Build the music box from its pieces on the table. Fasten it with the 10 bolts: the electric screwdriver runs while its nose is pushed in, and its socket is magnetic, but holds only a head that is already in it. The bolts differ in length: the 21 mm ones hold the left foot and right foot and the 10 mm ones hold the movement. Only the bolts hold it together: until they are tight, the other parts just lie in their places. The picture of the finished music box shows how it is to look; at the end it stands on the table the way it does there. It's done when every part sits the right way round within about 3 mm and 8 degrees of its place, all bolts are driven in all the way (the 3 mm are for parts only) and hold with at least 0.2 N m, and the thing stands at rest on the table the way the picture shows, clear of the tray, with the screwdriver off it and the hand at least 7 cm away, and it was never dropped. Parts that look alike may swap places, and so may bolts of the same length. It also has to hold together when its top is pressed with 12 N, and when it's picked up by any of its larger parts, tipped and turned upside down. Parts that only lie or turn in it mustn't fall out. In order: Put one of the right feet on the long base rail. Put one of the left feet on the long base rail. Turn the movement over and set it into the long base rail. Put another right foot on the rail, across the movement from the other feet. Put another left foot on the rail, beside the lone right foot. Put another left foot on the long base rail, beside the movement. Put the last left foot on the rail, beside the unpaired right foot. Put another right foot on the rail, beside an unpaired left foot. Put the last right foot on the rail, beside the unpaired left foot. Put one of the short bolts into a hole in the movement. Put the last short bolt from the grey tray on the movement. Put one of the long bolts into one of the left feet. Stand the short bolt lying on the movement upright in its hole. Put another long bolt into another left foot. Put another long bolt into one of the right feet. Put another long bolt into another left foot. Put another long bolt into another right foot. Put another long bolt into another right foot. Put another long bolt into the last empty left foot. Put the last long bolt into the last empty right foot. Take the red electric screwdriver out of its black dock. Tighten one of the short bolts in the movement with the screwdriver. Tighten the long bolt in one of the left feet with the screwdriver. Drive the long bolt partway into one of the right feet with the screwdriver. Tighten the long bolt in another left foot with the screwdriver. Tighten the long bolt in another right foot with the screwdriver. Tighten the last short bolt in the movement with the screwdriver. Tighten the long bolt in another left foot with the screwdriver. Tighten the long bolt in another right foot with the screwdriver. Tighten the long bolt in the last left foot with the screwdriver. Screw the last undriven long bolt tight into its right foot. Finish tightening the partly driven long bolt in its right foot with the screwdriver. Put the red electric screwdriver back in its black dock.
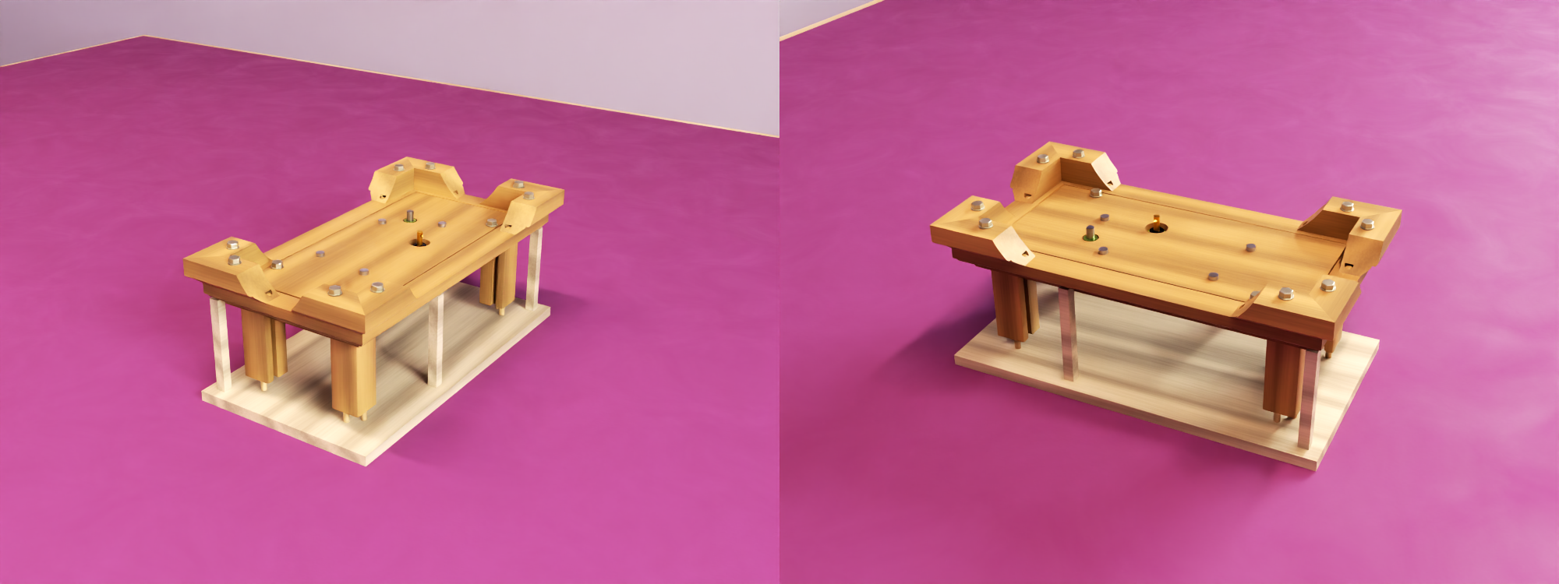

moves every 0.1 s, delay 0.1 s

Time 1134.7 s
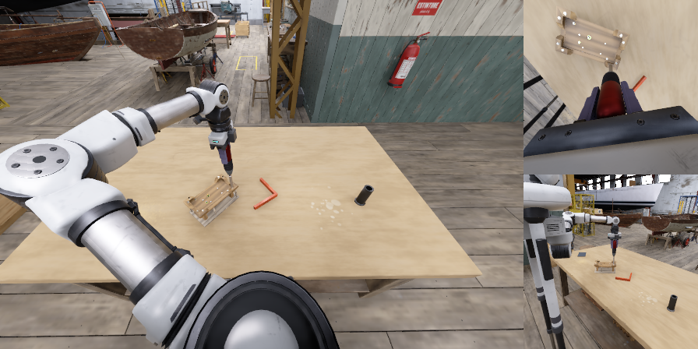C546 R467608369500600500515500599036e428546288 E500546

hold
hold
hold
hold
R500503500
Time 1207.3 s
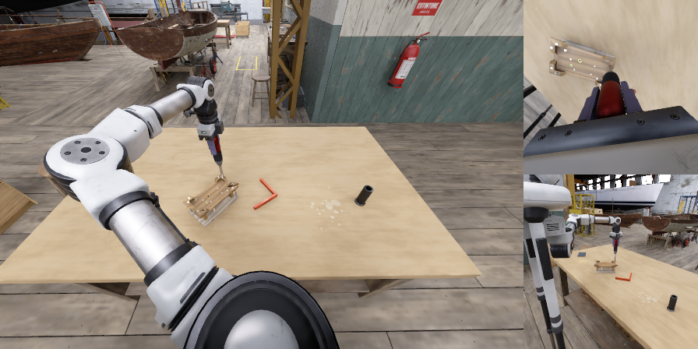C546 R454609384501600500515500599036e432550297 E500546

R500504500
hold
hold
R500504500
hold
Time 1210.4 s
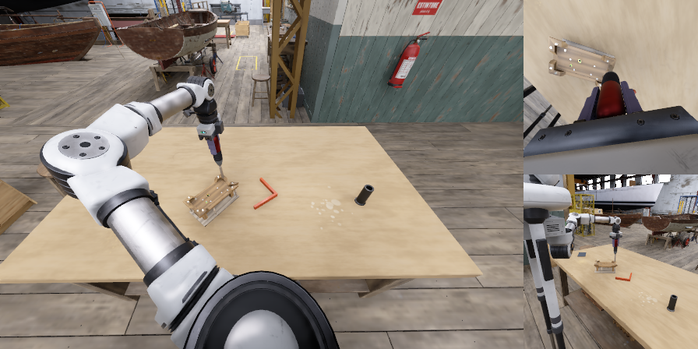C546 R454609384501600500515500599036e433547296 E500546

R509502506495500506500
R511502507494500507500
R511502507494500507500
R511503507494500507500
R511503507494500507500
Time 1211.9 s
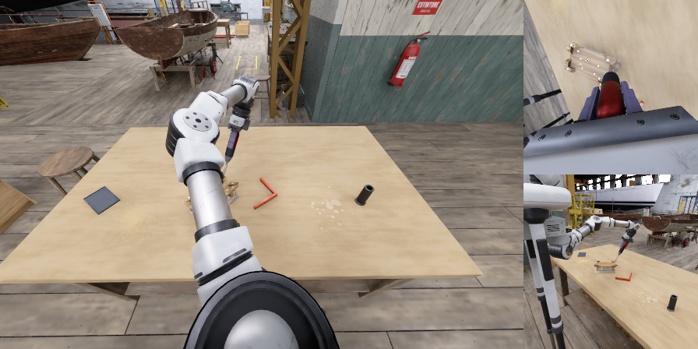C547 R468611394467591474509530595036e464551322 E500546

hold
R500499500
hold
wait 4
R499496499500500499500
R496488497503500496500
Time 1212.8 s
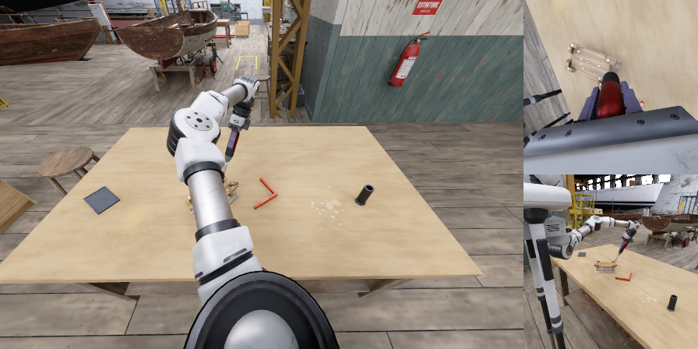C547 R468611394466590474509530595036e465551322 E500546

R490480494506500492500
R482477489509500488500
R476480486511500485500
R471485484511500485500
R471492484510500486500e454501460
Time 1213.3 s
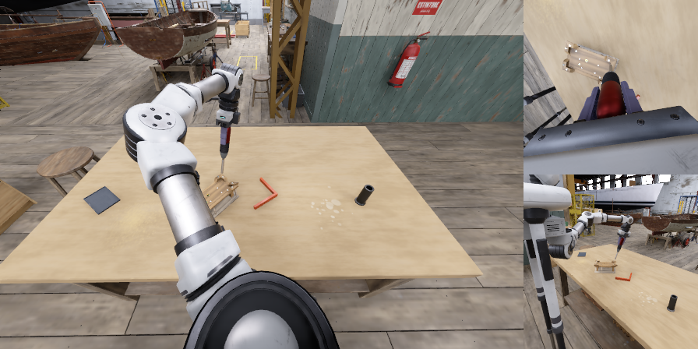C547 R461602390482597487514516598036e450544310 E500546

R476499485508500488500
R483504489506500492500e472512475
R492503494503500496500
hold
hold
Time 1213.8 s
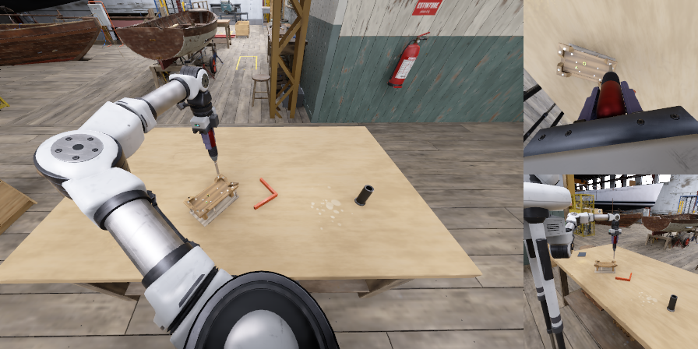C547 R450603383500600500515500599036e432547295 E500546

hold
R500499500
hold
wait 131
R498501499
R496504499
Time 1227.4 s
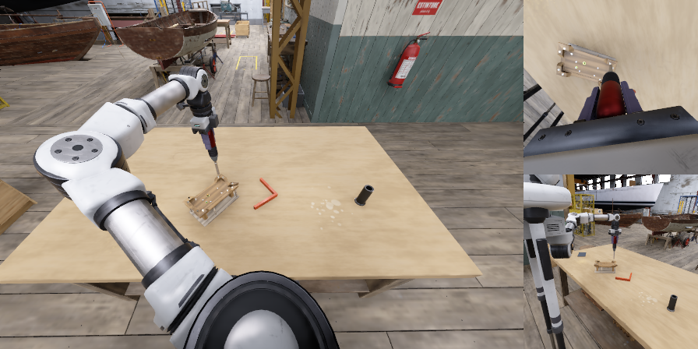C547 R450603384500600500515500599036e433547295 E500546

R497505499
R499504499
R500504500
R500504500
R500502500
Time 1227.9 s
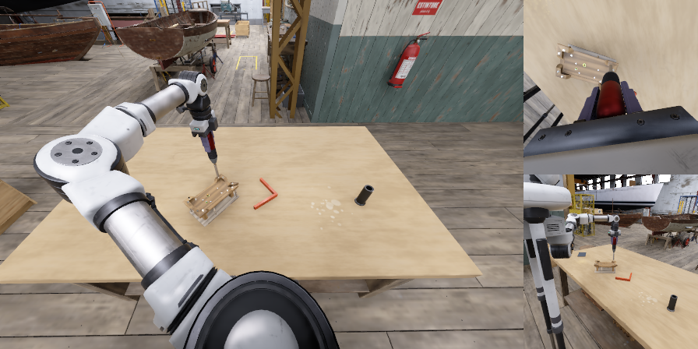C547 R449606383500600500515500599036e432549295 E500546

R500501499
hold
R500501500
hold
R500500500
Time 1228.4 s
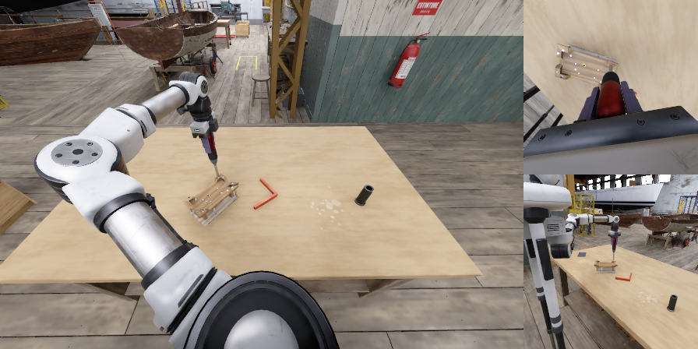C546 R449607383500600500515500599036e431549295 E500546

hold
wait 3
Re502496500
hold
hold
hold
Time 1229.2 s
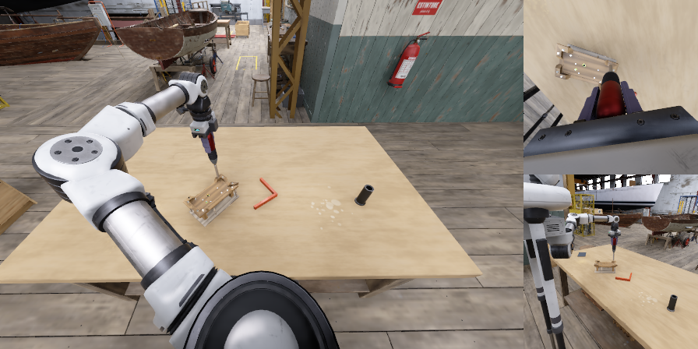C547 R449606383500600500515500599036e432548295 E500546

hold
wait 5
R500501500
R499502500
hold
R499503500
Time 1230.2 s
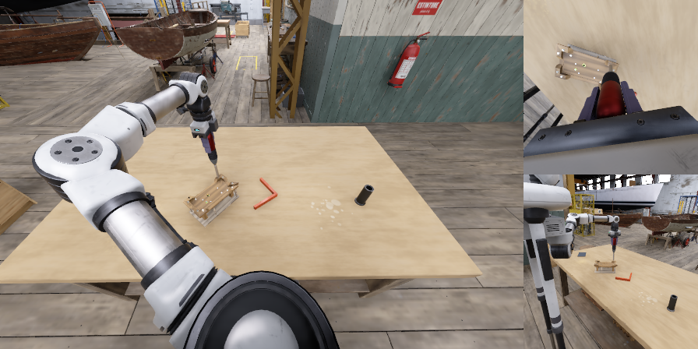C546 R449606383500600500515500599036e432548295 E500546

hold
hold
R500503500
hold
hold
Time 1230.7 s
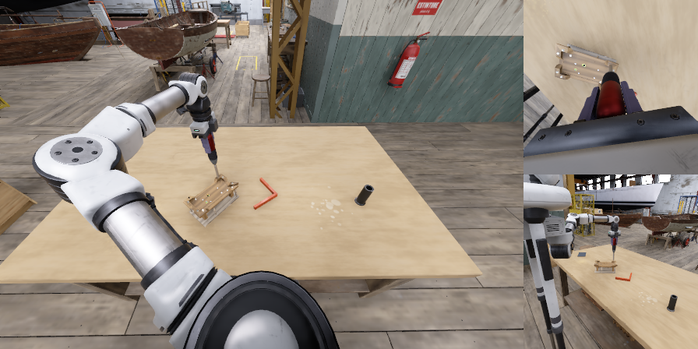C546 R449607383500600500515500599036e432548295 E500546

hold
hold
R500503500
hold
R500503500
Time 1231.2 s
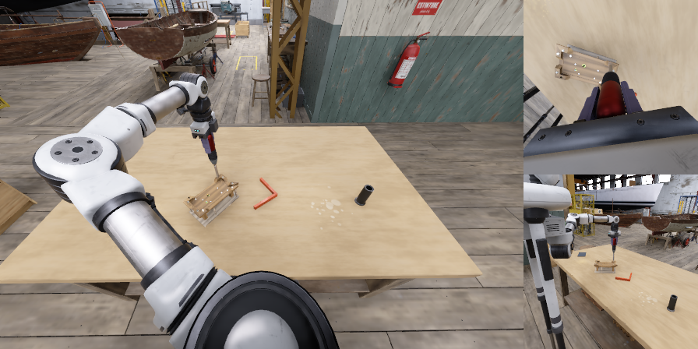C546 R449607384500600500515500599036e432548295 E500546

R500503500
hold
R500504500
hold
R500503500
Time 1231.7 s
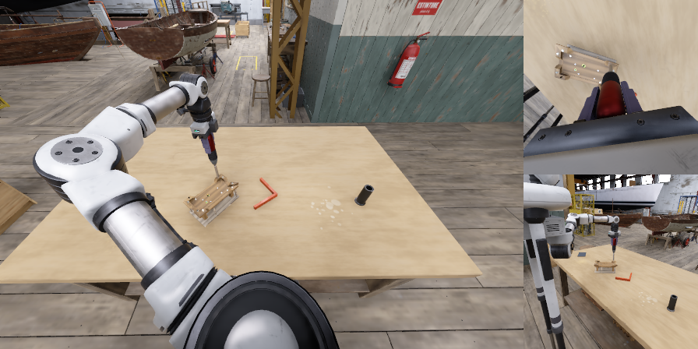C546 R449607384500600500515500599036e432548295 E500546

hold
hold
hold
hold
Re502495500
